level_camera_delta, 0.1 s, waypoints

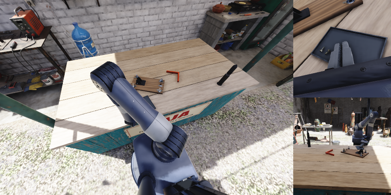R -10 692 413, 39 45 80, 90 0 -43, 5. Base. Camera 1469, 0 82 57, 100 0 0

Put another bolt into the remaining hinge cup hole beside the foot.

R500494500499501500495 B500500500
